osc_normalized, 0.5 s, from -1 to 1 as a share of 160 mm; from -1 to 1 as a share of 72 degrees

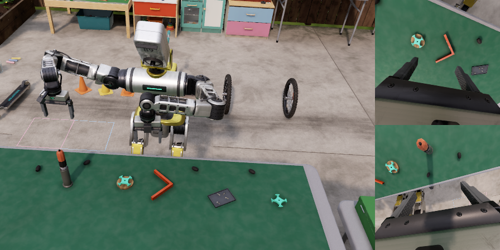R 335 -399 331, 0 0 -100, 1 -100 0, 110. L 385 17 275, 1 0 -100, -15 99 0, 93. Base. Camera 1525 248 1286, -78 -4 -62, -9 99 5

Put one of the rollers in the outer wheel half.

[0.000, 0.000, 0.000, 0.000, 0.000, 0.000, -1.00, -0.257, 0.484, -0.358, 0.000, 0.000, 0.276, -0.29, 0.000, 0.000, 0.000]
